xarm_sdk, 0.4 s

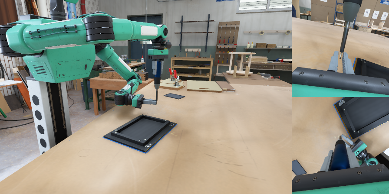R 545 201 260, -1 -1 -100, -42 -91 1, 34. L 530 199 83, 96 26 -5, 26 -97 0, 12. Base. Camera 913 -687 391, -43 86 -28, 90 44 0
right.set_servo_cartesian([545.2, 201.0, 259.5, 179.5, 0.1, -24.8])
right.set_gripper_position(262)
left.set_servo_cartesian([530.2, 198.9, 83.0, -177.9, -87.2, 12.9])
left.set_gripper_position(93)
base.move(0.0, 0.0, 0.0)

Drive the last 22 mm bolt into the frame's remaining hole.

right.set_servo_cartesian([557.3, 194.7, 266.6, 179.8, 0.1, -24.9])
right.set_gripper_position(1)
left.set_servo_cartesian([513.1, 200.7, 89.8, -194.7, -77.2, 30.3])
